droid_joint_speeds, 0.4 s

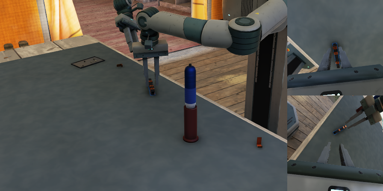R joints 83 64 -89 115 -70 45 -78, 574 -185 115, 18 71 -68, 83 27 50, 31. L joints 79 21 -78 89 -96 93 131, 632 46 52, -5 -10 -99, 90 -43 0, 26. Torso joints 589. Base. Camera 1254 1118 573, -43 -80 -42, -86 50 -6

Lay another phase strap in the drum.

[0.08, 0.18, -0.13, 0.54, -1.39, 0.28, 0.24, 0.76, 0.00, 0.00, 0.00, 0.00, 0.00, 0.00, 0.00, 0.79, -0.001, 0.000, 0.000, 0.000]
